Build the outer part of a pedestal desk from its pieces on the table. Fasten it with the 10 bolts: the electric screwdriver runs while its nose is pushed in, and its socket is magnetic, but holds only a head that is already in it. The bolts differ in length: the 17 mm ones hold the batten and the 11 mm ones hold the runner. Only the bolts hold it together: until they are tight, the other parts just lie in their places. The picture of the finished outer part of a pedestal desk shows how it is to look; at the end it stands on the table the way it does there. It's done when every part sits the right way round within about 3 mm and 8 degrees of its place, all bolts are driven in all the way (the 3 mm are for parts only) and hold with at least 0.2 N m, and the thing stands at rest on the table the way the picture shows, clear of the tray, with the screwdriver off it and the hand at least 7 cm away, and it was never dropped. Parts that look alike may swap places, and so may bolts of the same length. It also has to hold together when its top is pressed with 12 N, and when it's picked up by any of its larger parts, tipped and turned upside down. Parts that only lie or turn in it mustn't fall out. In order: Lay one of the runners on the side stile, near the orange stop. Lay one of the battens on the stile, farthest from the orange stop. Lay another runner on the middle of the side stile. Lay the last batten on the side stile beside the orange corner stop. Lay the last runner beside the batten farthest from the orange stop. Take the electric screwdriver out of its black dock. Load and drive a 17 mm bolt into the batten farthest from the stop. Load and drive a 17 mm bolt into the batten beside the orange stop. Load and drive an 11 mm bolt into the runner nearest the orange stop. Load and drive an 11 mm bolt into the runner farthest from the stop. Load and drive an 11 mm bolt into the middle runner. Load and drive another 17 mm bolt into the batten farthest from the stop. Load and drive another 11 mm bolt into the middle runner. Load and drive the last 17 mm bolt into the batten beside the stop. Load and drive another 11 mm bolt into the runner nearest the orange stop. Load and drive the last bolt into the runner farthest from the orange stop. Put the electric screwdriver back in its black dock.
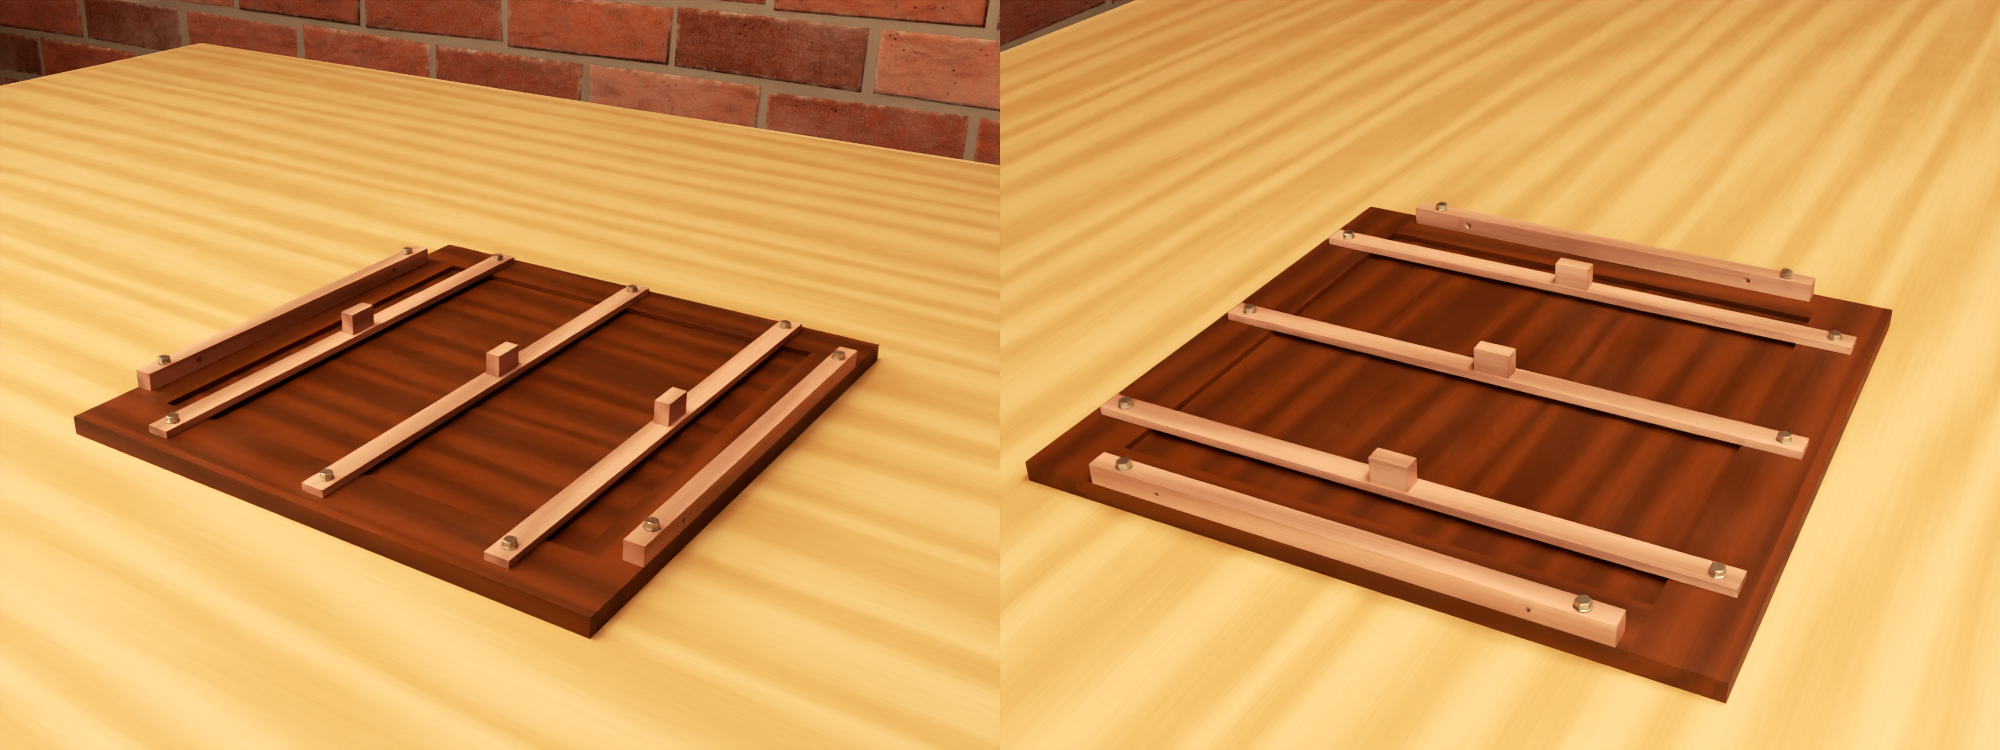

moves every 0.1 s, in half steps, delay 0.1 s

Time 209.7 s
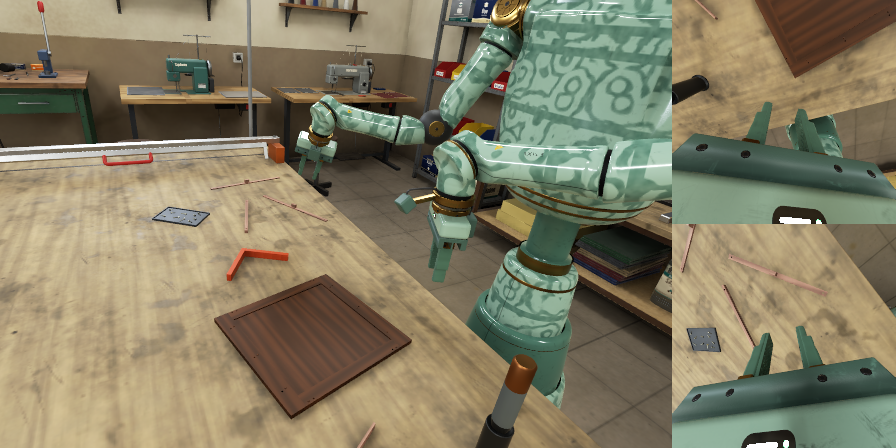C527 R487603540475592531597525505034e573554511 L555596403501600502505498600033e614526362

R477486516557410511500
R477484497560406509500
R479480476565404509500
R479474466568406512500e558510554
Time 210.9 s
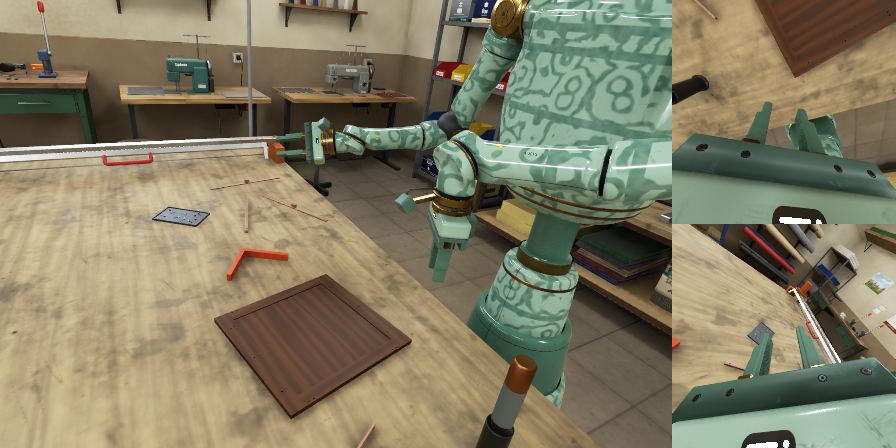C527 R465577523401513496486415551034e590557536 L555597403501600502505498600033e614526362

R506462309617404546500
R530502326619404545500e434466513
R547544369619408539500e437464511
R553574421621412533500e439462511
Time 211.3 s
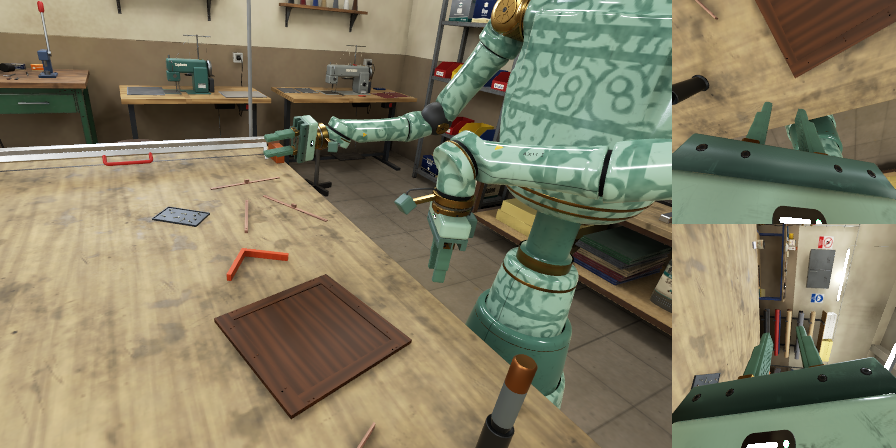C527 R466570484422512439514408464034e577552537 L555597403501600502505498600033e614526362

R549592477618418526500e445460513
R541600530614426519500
R532596575608436508500e451456517
R528586612598446495500
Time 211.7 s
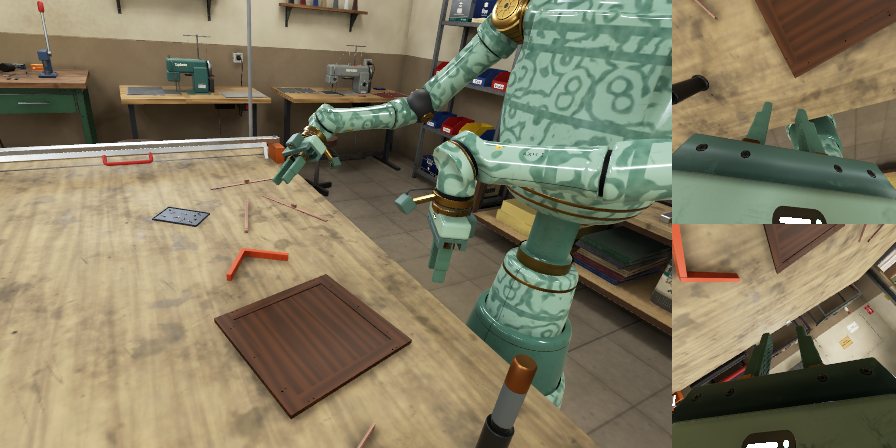C527 R476589477457560432565468431034e566544540 L555597403501600502505498600033e614526362

R526570628580464483500e460452517
R525550626560482477500e466454521
R526534617544494475500e474460520
R524524607534500477500e479466518
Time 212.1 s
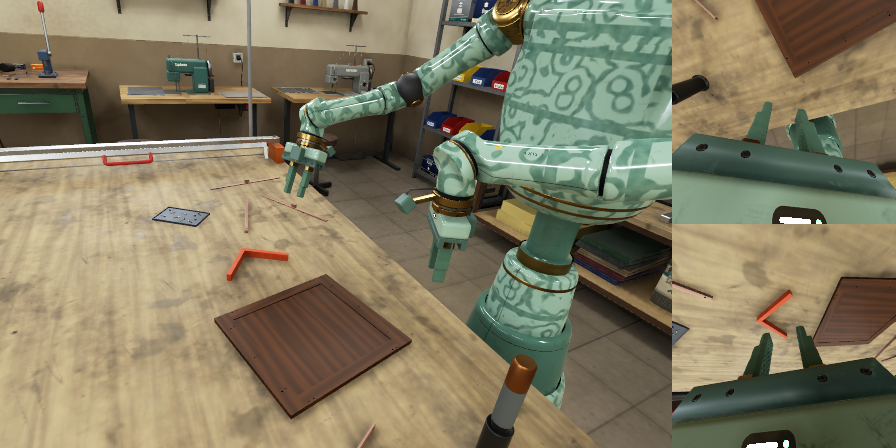C527 R482604502480593470583499444034e558534544 L555597403501600502505498600033e614526362

R522514597528504479500
R519506585525506483500e488476512
R517502571521504487500
R513500555516504491500e493482509
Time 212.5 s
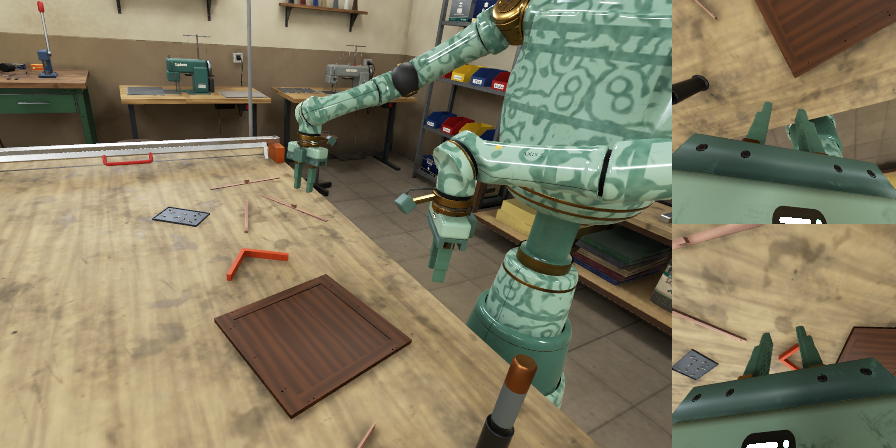C527 R487608523495599491582499443034e555528548 L555597403501600502505498600033e614526362

R509500537510504493500
R504496520
R502498506
hold
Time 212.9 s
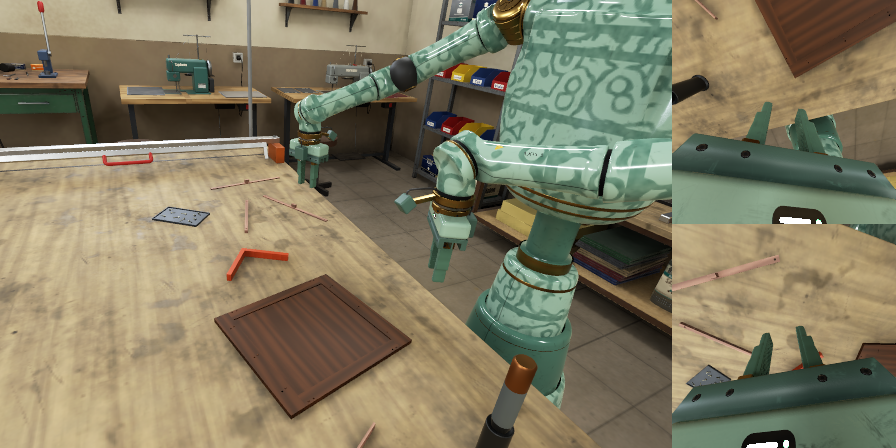C527 R489608532500600499581500441034e554526550 L555597403501600502505498600033e614526362

hold
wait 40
R500498500
L500498500e499508498
hold
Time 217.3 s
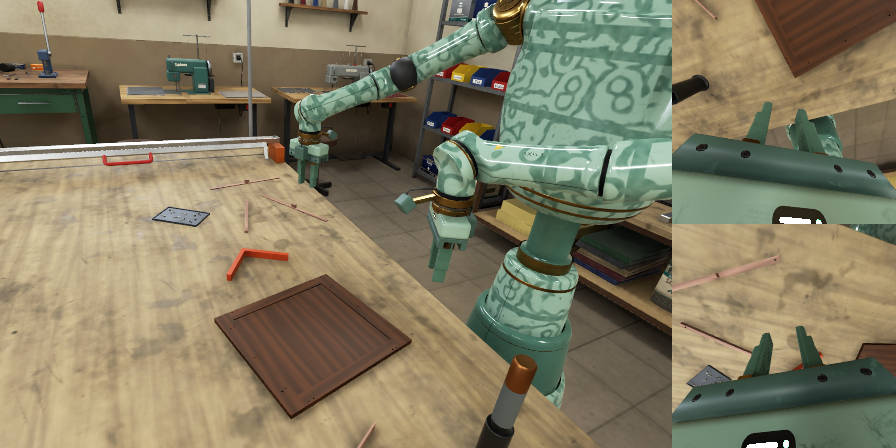C527 R489608532500600499581500441034e554526550 L555596403501600502505498600033e614526362

Re499506509 Le498510494
hold
Re499512513 Le497512493
hold
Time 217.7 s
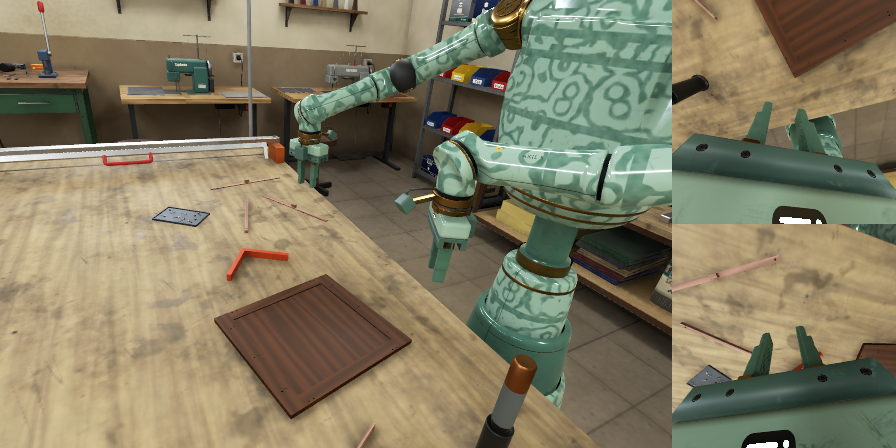C527 R489608532499600499581500441034e554527551 L555596403501600502505498600033e614528361

Re500516515 L503498501e495516489
R500496500e499514518 Le493514488
Re499518518 Le493518488
Re499514513 Le493514490
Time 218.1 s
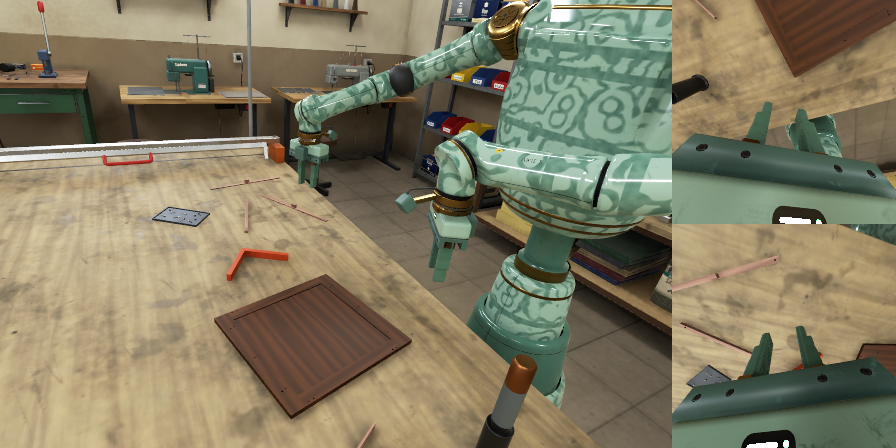C527 R489608532499600500581500441034e554530555 L555596403501600502505498600033e613531359

R501498502e499516513 Le492516491
Re498518516 L500498500e491516489
Re498518516 Le490518487
Re497520514 Le490518487
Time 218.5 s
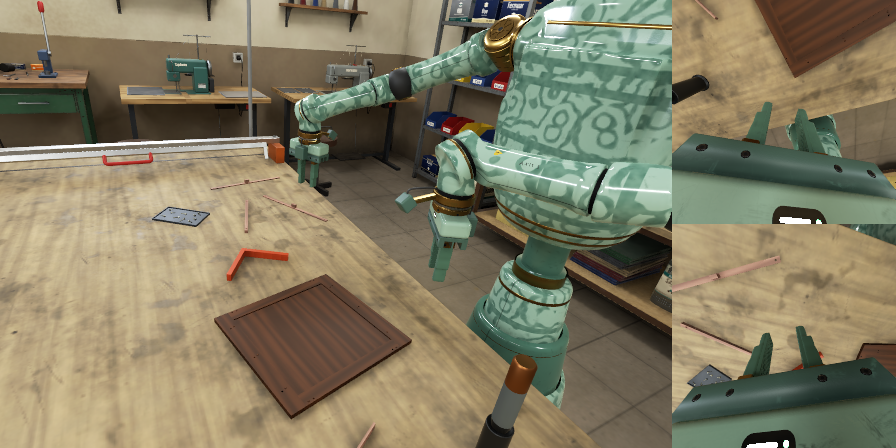C527 R489608532499600500581500441034e554533558 L555596403501600502505498600033e611535356

Re497520514 Le488518488
Re497520514 Le488518488
Re497520512 Le486518488
Re497520512 Le486516487
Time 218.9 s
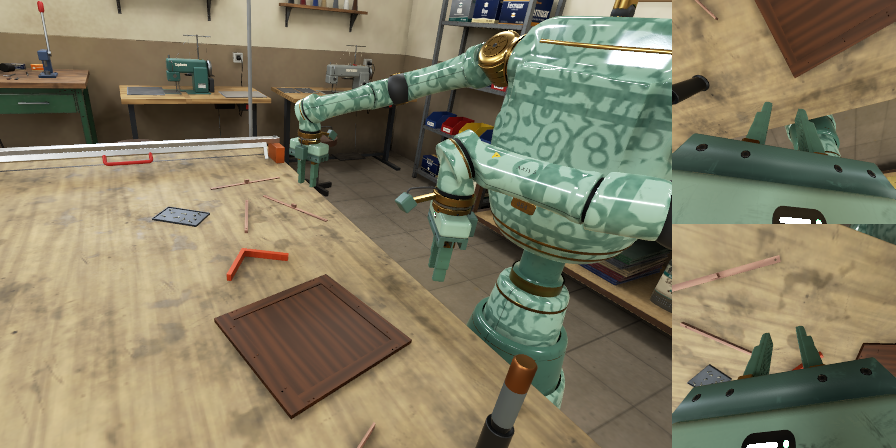C527 R489608532499600500581500441034e554538562 L555596403501600502505498600033e609539354

Re497522512 Le486516487
Re497522512 Le484518487
Re496522510 Le484516487
Re496522510 Le484516487
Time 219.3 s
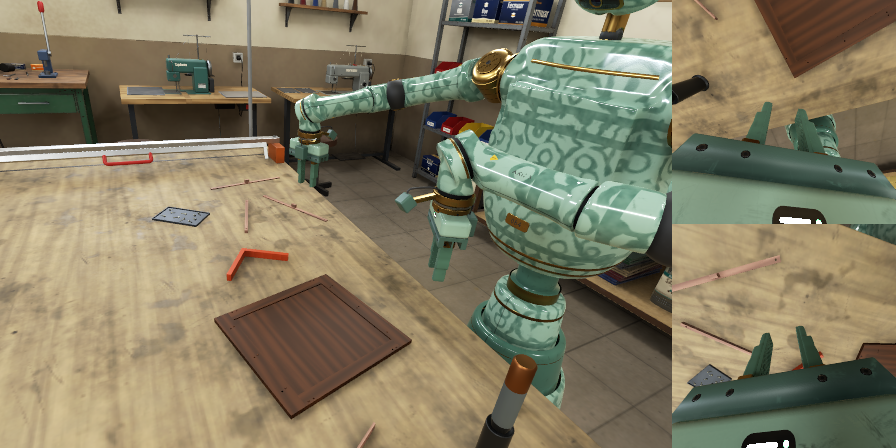C527 R489608532499600499581500441034e553542565 L555596403501600502505498600033e606543351

Re496522510 Le484516487
Re495524509 Le482514488
Re495524509 Le482512488
Re495524509 Le482514488
